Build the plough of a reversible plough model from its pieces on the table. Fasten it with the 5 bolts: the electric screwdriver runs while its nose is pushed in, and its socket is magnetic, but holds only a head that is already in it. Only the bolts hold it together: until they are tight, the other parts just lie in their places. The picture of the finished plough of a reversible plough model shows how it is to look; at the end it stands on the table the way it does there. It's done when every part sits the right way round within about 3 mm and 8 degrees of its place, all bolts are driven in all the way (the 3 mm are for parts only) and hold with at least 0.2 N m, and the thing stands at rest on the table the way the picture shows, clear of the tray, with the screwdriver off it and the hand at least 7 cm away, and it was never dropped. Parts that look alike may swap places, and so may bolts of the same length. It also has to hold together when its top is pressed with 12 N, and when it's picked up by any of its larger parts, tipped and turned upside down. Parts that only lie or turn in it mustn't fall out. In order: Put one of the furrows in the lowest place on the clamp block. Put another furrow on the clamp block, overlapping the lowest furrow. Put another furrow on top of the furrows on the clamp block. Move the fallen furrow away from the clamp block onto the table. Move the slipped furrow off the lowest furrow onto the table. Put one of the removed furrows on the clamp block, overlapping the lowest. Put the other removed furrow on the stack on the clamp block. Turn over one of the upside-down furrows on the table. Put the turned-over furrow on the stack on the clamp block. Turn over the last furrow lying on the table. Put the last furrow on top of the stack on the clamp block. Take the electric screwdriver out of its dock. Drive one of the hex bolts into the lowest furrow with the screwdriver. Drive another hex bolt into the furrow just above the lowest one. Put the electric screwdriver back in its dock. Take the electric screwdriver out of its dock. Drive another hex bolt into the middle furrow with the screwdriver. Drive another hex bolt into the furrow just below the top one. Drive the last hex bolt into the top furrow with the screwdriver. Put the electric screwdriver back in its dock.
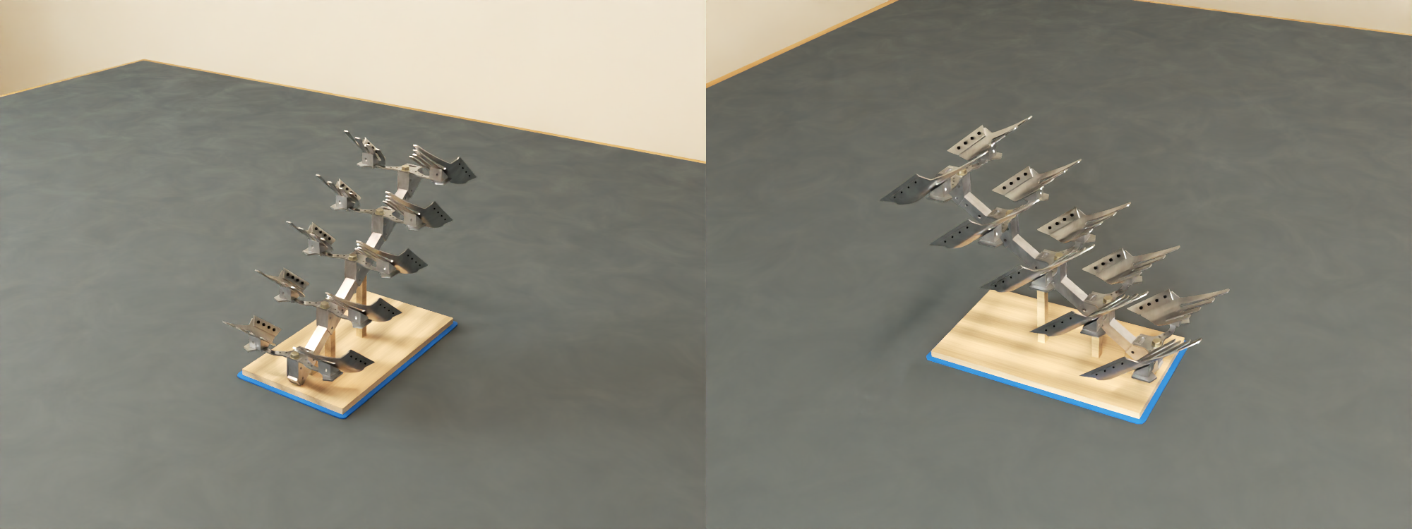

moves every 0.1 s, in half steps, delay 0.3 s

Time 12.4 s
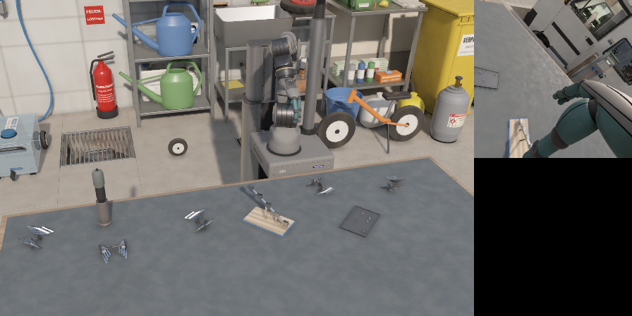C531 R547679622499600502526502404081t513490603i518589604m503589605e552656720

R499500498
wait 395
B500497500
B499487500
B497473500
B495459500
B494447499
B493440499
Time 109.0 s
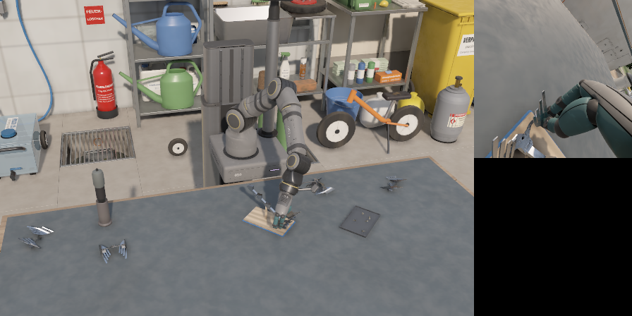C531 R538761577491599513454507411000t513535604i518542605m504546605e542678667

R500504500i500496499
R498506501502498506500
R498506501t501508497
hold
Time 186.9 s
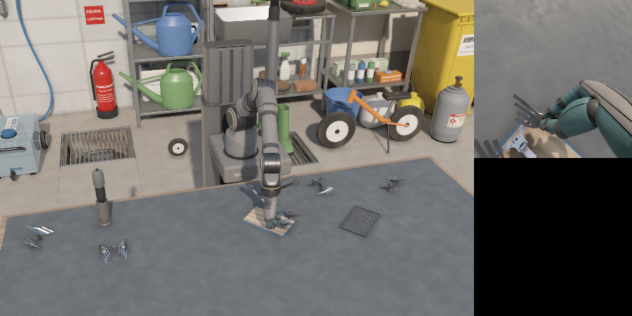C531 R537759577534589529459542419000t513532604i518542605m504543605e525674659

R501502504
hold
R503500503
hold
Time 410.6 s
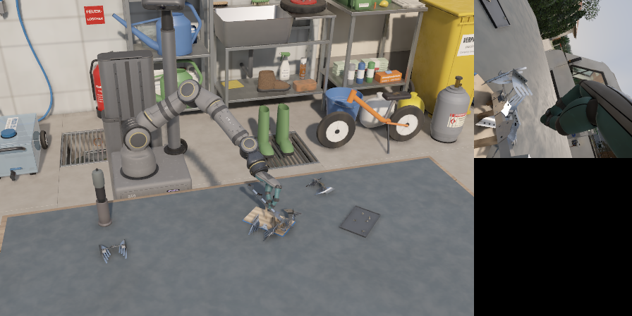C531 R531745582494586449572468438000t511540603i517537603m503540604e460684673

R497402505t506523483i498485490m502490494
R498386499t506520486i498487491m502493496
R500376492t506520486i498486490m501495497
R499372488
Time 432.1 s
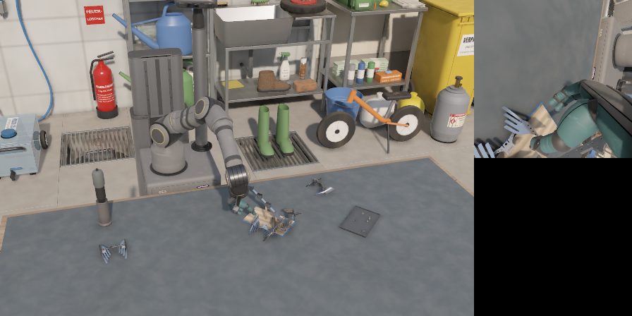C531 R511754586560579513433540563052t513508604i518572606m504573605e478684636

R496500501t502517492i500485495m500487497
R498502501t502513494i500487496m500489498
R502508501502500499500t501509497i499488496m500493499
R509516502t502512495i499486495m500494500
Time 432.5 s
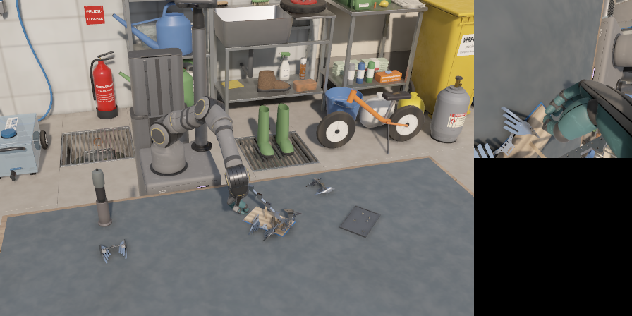C531 R511754586560579513433540563000t515541597i517549602m504558603e478684636

R514524505t498482507i500505503m500505504
R518530505
R521530507t499483506
R520528505
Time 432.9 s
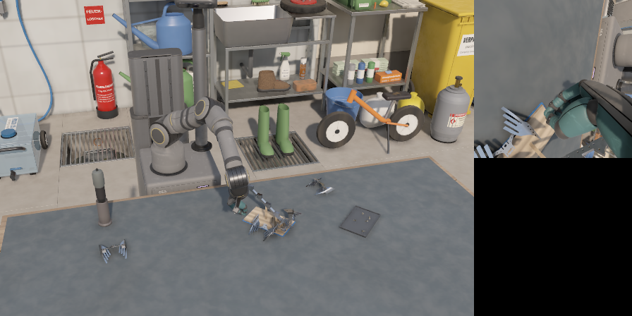C531 R511755586560579514433539563000t514544598i518548603m504547601e478684636

R518524503
R516522504
R513518503
R509514504
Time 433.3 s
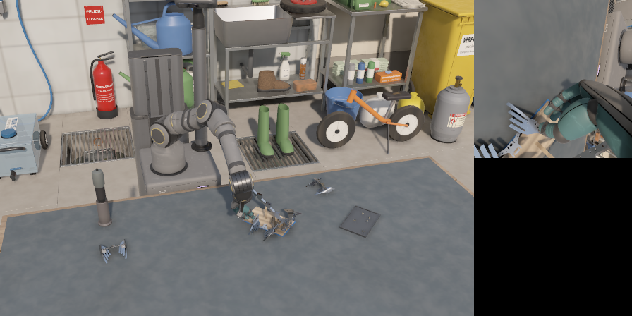C531 R514759587560579514433539563014t513527604i518552606m504553605e480687636

R505510503
hold
hold
hold
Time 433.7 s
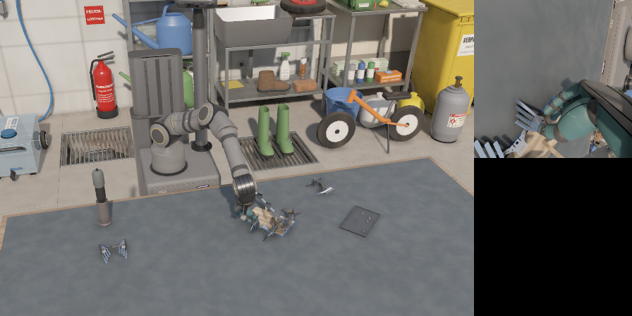C531 R517763588560579514433539563015t513526605i518553606m504553605e481689635

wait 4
Rt500504500i500496500m500497500
Rt500506500i500494500m500495500
Ri500494500
Rt500505500i500493500m500495500
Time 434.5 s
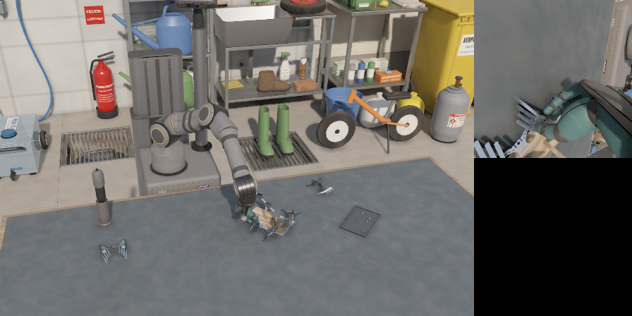C531 R517763588560579514433539563015t513526605i518553606m504553605e481689635

Rt500505500i500494500m500495500
Rt500505500m500495500
Rt500502499i499497499m500499500
Rt501506497i499495498m500499499
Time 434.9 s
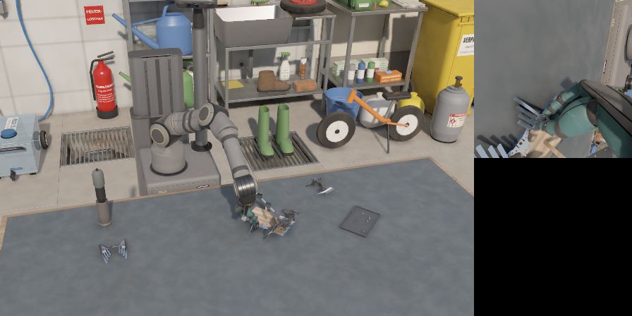C531 R517763588560579514433539563003t513531605i518546606m504547605e481689635

Rt501510496i499492497m500498498
hold
Rt501510497
Ri499494498
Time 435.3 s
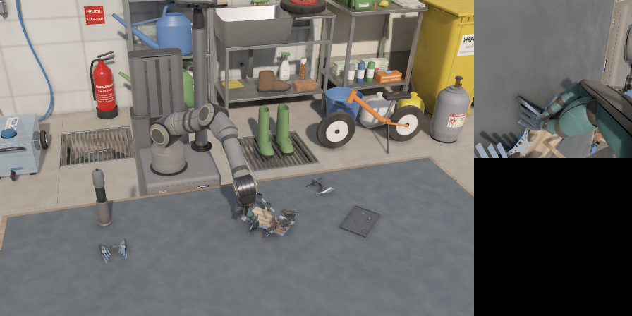C531 R517763588560579514433539563000t513532605i518543606m504546605e481689635

hold
hold
R498498499i499493497
R496496499
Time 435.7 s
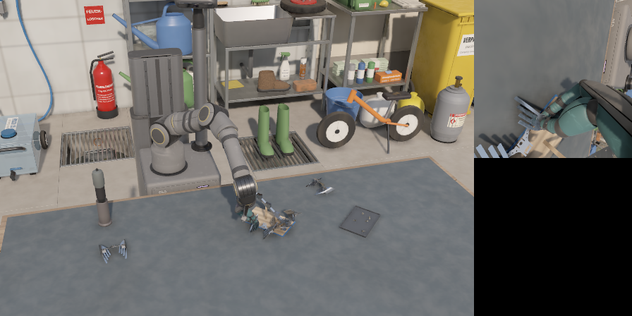C531 R517764588560579514433539563000t513533604i518543606m504546605e481689635

R491494498
R487492497
R481490497498498501500
R476488494
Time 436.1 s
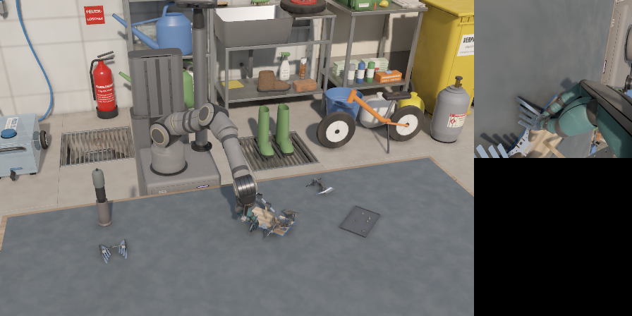C531 R517763588560579514433539563000t513533605i518543606m504546605e481689635

R473488491493496504500
R472494487484492511500
R472498483475486515500
R474502480468482519500
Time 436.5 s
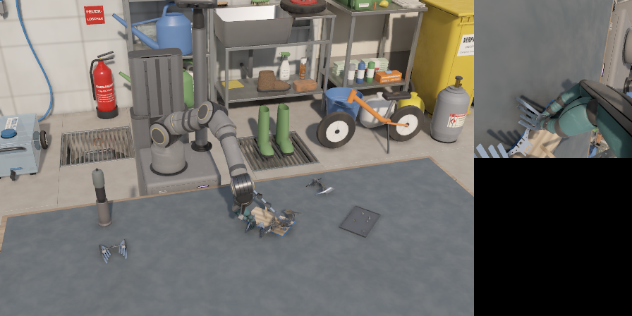C531 R514762587560579514433540563000t513533605i518543606m504546605e480688636

R473502478465480522500
R473502476461480523500e522494544
R473504476461480525500
R475504476461480525500
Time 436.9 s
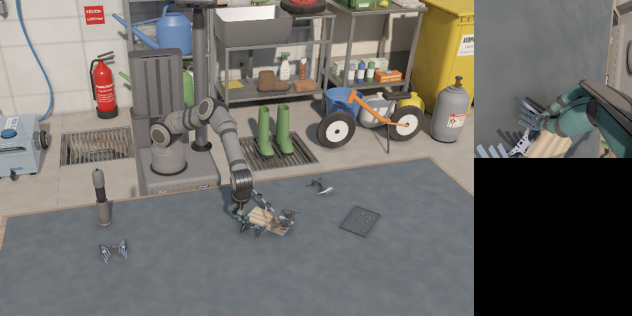C531 R510762585552585507426542552000t513533605i518543606m504546605e481686639

R475504478461480525500i499494498
R478504481461480523500
R481506484463480523500
R486508487468484519500
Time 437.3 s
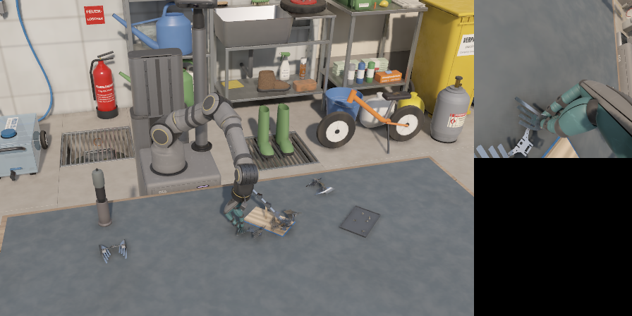C531 R505763580540591494415540535000t513533605i518543606m504546605e484685645

R489508491475488515500
R495508495484492511500
hold
R498504499
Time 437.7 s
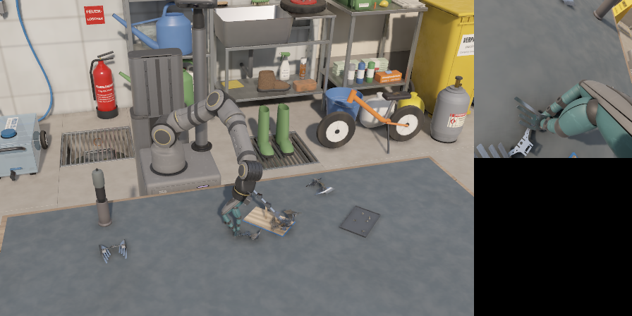C531 R502764577531593480408535519000t512533604i518543606m504546605e487685653

R498502499498500501500
hold
hold
hold
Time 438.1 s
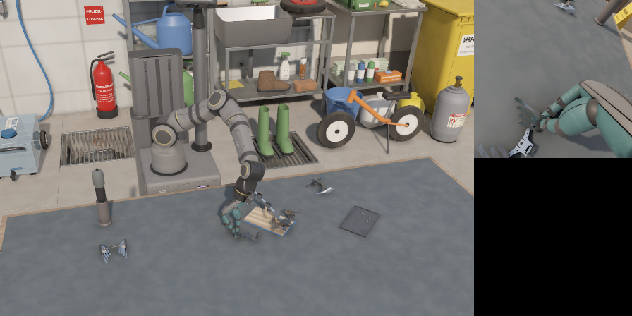C531 R501765576528593476406532514000t512533604i518543606m504546605e488686655

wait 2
Rt500505498i500496498m500499499
Rt500501500i500499500m500499500
Rt500499500i500501500m500501500
Rt500499500i500502500m500502500
Rt500498500i500503500m500503500
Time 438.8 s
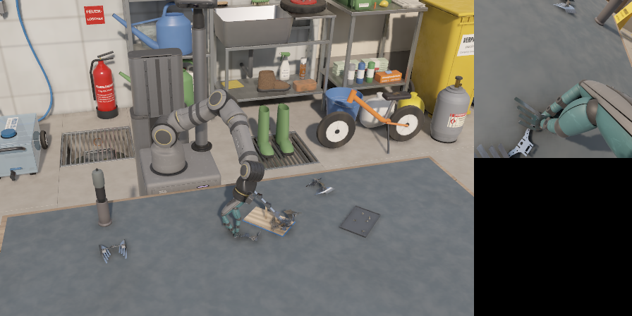C531 R501765576528593475406532514000t512533605i518543606m504546605e489686656

Rt500498500i500507501m500503500
Rt501493499i500514500m500507500
Ri500515500m500505500
Rt500496500i500509499
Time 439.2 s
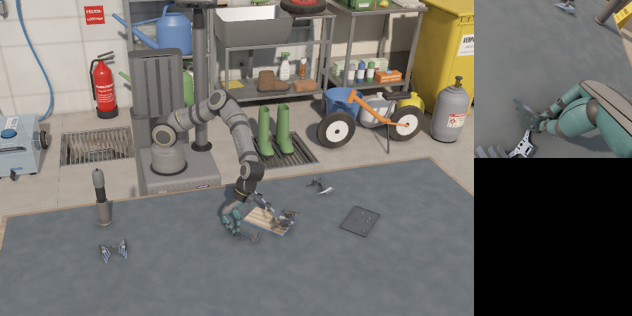C531 R501765576528593475406532514003t512530605i518543606m504548605e489686656

Rt500499500i500501499
hold
hold
hold
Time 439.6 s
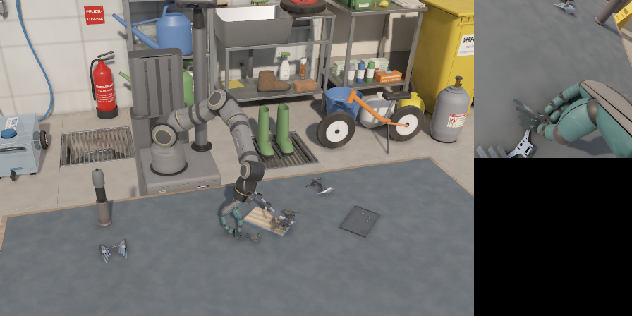C531 R501765576528593475406532514018t513524604i518557606m504554605e489686656

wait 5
R498496501
R497490503
R493478506
R490464507
R486454508
R484448511
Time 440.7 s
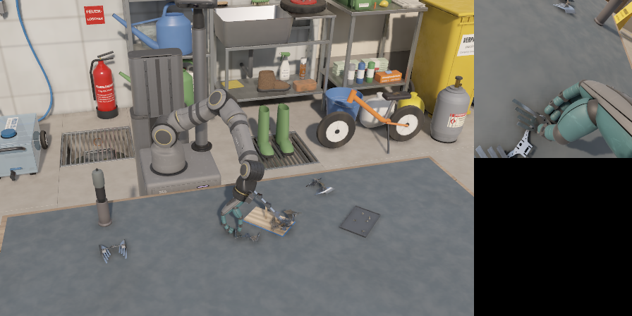C531 R501765577528593475406532514017t513525604i518555606m504554605e488685656

R484454511
R488464510
R491476505
hold
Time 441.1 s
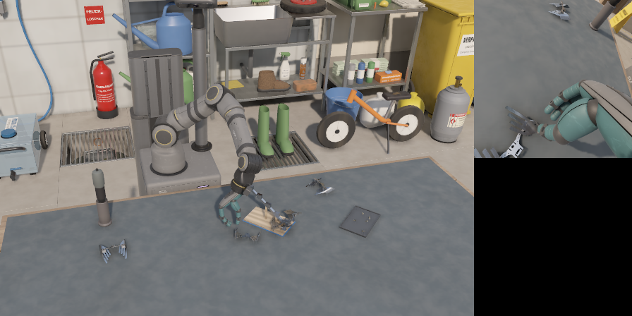C531 R499758578528593475406532514017t513525604i518555606m504554605e486681658

hold
hold
hold
hold
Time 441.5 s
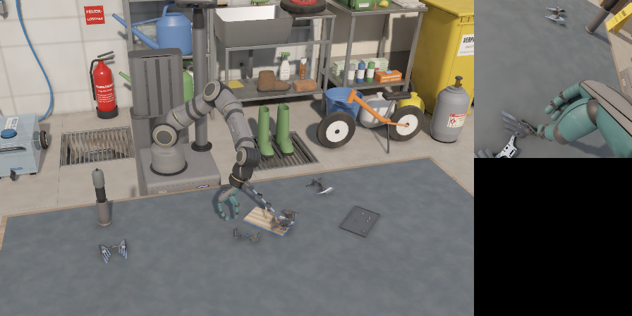C531 R498754579528593475406532514017t513525604i518555606m504554605e484679660

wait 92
R498498499
R498488499
R498476499
R498452499
R498430499
R498410499502496499500
R495400497504494499500
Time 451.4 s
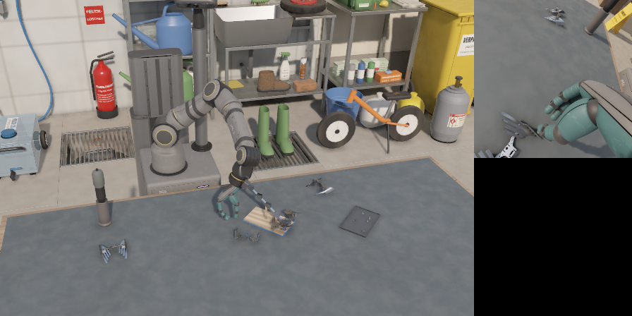C531 R498753579528593475406532514017t513525604i518555606m504554605e484678660

R495410497510486497500
R495428495515480496500
R493456496521472494500
R493476496525466493500
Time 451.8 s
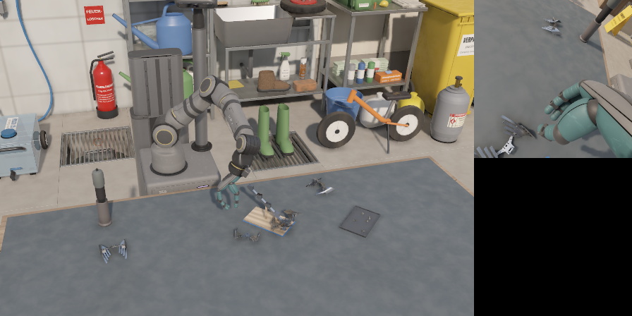C531 R498741579529593476406532513017t513525604i518555606m504554605e480674661

R493490496528462490500
R491496496528458488500
R491500496528458488500
R489500497525458487500
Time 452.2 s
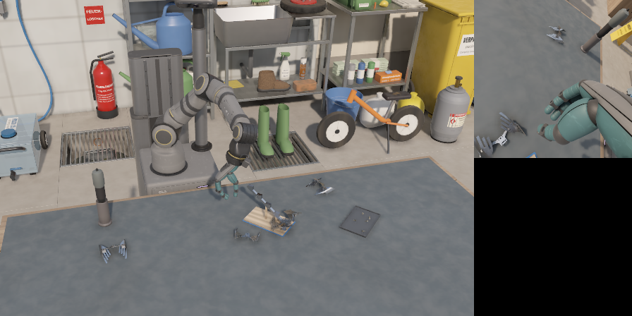C531 R497732579533594489406534504017t513525604i518555606m504554605e476671658

R491502496525458485500
R491500498524458483500
R491502498522456481500
R489502499521456480500
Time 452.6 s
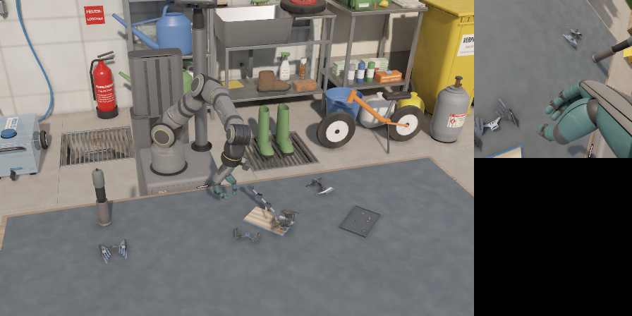C531 R496731580539591512409540489017t513525604i518555606m504554605e473670653

R487502499519458478500
R487500499516458477500
R489500499516458477500
R489500499514458475500
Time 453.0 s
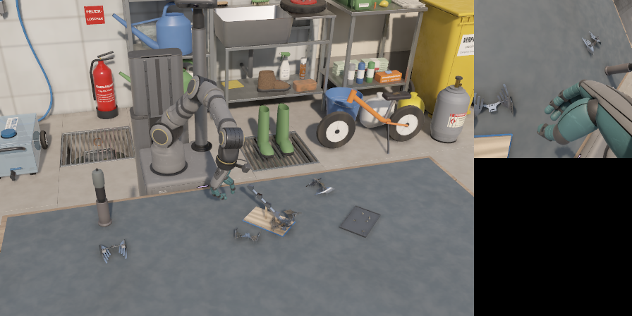C531 R495731581542585533418551474017t513525604i518555606m504554605e471670648

R489502499512458476500
R489502499510458475500
R489502499509458473500
R489500499507458473500
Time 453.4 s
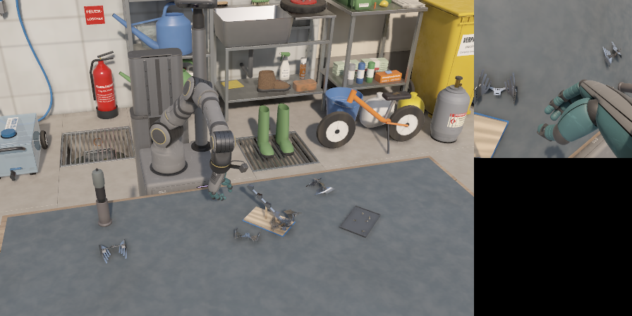C531 R494731581542576550432563462017t513525604i518555606m504554605e467669645

R487500497507458471500
R487500497505458472500
R486502495502460470500
R487502497500460469500e488500487
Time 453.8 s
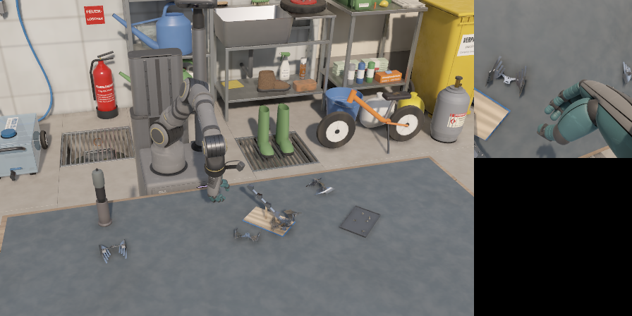C531 R492731582539567563452574452017t513525604i518555606m504554605e465669642

R486500495498460469500
R486500494496460470500
R486498494493460469500
R485498492491460469500
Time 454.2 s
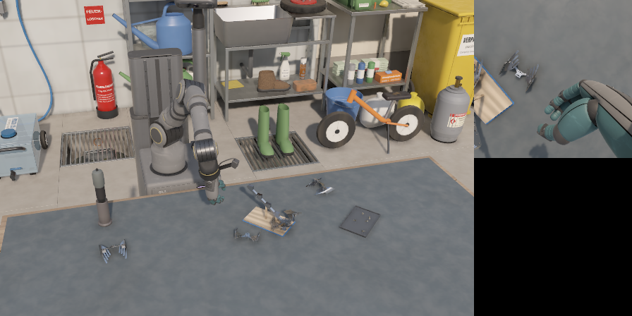C531 R490731582534560573476580445017t513525604i518555606m504554605e462669639

R485498492490462470500
R485498492489462468500
R485500492487462468500
R485500490485462469500i500499500
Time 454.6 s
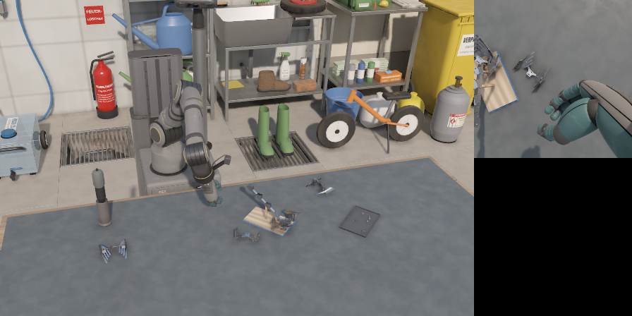C531 R488731581527557578503580440017t513525604i518555606m504554605e459669637

R483500490483462469500
R484498488481464470500
R482496488479464470500t500505499i500496499m500499500
R484496488477466469500t501510497i500493498m500497499
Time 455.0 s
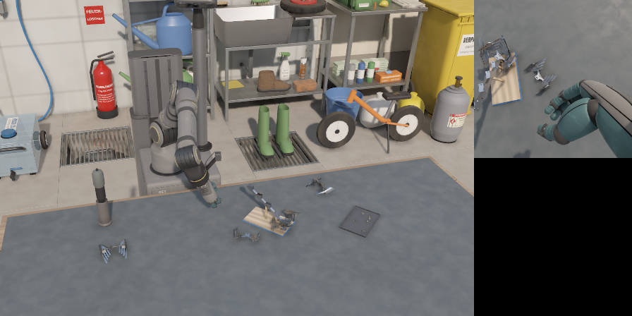C531 R486731580520558579529573439017t513525604i518554606m504554605e456669635

R482496486475466470500t502517495i500489496m500494498
R482498486475466470500t501514495i500491497
R481498484474466472500t501509497m500496499
R481500484472466473500t499490503i500506502m500503501
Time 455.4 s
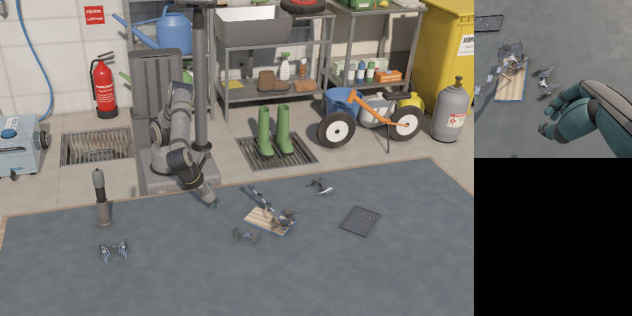C531 R483731578514564576553560440010t513529603i517550605m504553605e453669634

R483498482470468473500t499489504i500506502m500504502
R483498482468470474500t499491503i500505502m500503502
R482496480468472476500
R480496481466472476500t500500501
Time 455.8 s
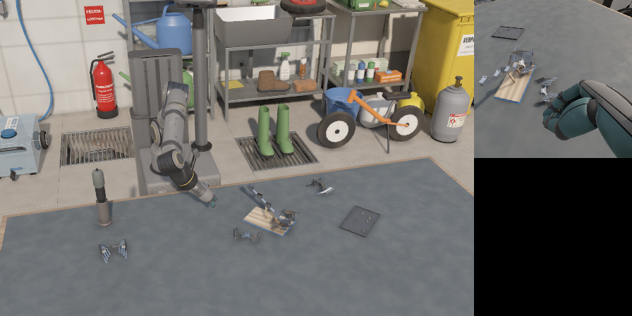C531 R480731575511572568572542444000t513537601i518546604m504548603e450668633

R480498481467472478500t500500501i500499500
R481498483465472479500
R483500482463474479500
R482498480463474479500
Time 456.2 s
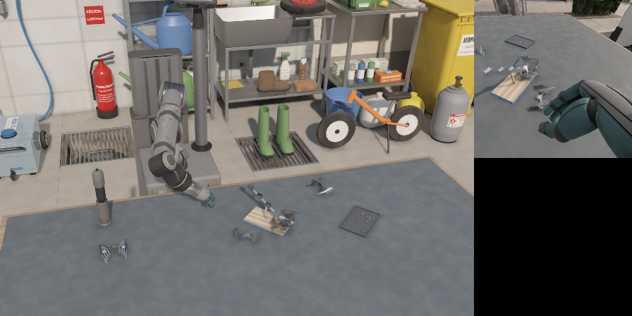C531 R478731572512582557585521452011t512528604i518551605m504551605e447668632

R481498478461476480500t500500499
R481498478462476482500
R483498482464480483500
R484498486467482486500
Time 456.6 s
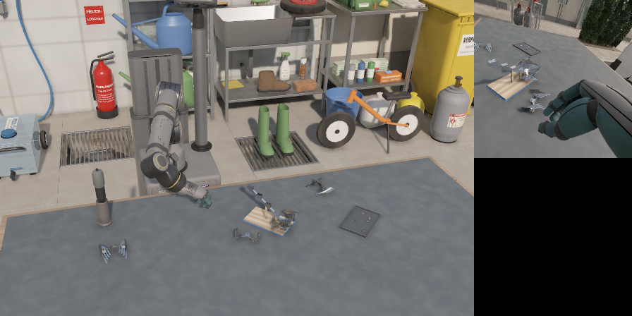C531 R475731568515590542593502463010t512528605i518550605m504551605e445668632

R487498489474486489500
R492498492481490493500
Re504502499
R497498497
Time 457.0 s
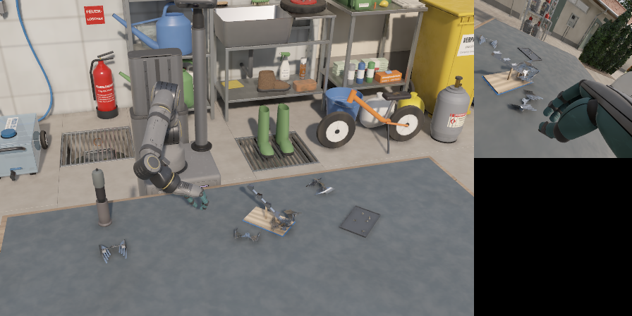C531 R473731565520595525596487475010t513528604i518550605m504551605e442668631

hold
hold
hold
hold
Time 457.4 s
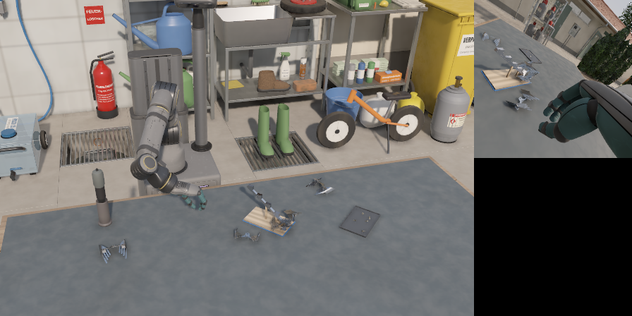C531 R472731563522596518596482481010t513528604i518550605m504551605e442668631

hold
B500501500
B500507500
B500517500
B500530500
B500541500
